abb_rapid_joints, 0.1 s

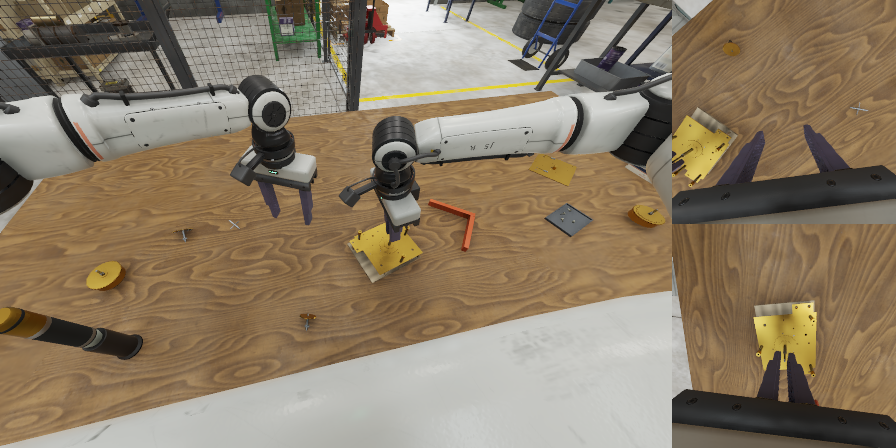R joints 91 41 -104 112 -99 89 -20, 412 -212 92, 1 -21 -98, 100 4 1, 12. L joints 93 11 -99 79 94 -82 40, 492 17 123, 1 0 -100, 46 89 0, 70. Torso joints 349. Base. Head -12 54. Camera 142 -15 548, 58 -12 -81, -21 -98 0
T_ROB_R: MoveAbsJ [90.9,40.7,-103.9,111.9,-99.0,88.6,-20.0], vmax, fine, tool0;
T_ROB_R: g_MoveTo 12.0;
T_ROB_L: MoveAbsJ [92.6,11.4,-99.5,79.2,93.9,-81.6,39.9], vmax, fine, tool0;
T_ROB_L: g_MoveTo 70.4;
Set_torso [349.0];
Set_base [0.0,0.0,0.0];
Set_head [-11.9,53.9];

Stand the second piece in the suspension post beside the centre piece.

T_ROB_R: MoveAbsJ [92.4,41.0,-102.8,112.3,-97.1,90.2,-20.3], vmax, fine, tool0;
T_ROB_L: MoveAbsJ [92.1,14.4,-101.1,91.2,91.7,-79.6,51.0], vmax, fine, tool0;
T_ROB_L: g_MoveTo 53.2;
Set_torso [351.7];
